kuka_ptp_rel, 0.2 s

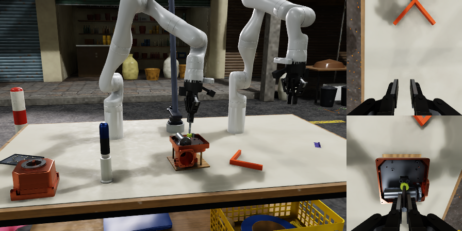R joints 34 31 -19 89 20 63 37, 424 -8 195, 11 -9 -99, 99 13 9, 7. L joints 1 19 13 91 -4 71 94, 490 390 272, 0 0 -100, -99 -14 0, 20. Camera 1592 -265 513, -96 15 -25, 16 99 0

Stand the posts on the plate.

R: PTP_REL {A1 0.13, A2 0.56, A3 0.16, A4 0.67, A5 0.31, A6 -1.17, A7 -0.42}
R: GRIP(0.0)
L: PTP_REL {A1 -0.06, A2 0.02, A3 0.01, A4 -0.07, A5 -0.01, A6 0.05, A7 0.07}
